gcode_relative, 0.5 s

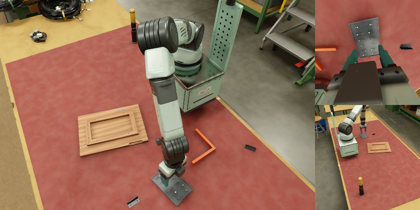R 318 355 838, 1 1 -100, 98 21 1, 64. Camera 552 655 1690, -33 -57 -76, -86 51 -1

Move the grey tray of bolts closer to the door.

G91 G1 X0.6 Y-4.4 Z-35.7 A0.0 B0.0 C-0.5 S67.6
